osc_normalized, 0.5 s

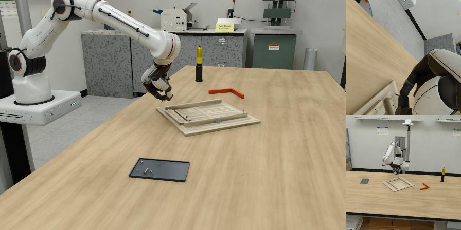R 665 52 821, 26 44 -86, -88 47 -2, 0, tips 24 58 154, 27 74 156, 9 62 97, -14 59 87, -30 57 78. Base. Camera 1031 -1024 1167, -28 90 -34, 96 29 -1

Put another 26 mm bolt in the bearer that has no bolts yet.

[0.099, 0.133, 0.117, 0.396, -0.261, -0.039, 1.00, 0.000, 0.000, 0.000, 0.000, 0.000, 0.000, 0.000, 0.000, 0.000, 0.000, 0.000, 0.000, 0.000, 0.000, 0.000, 0.000, 0.000, 0.000]
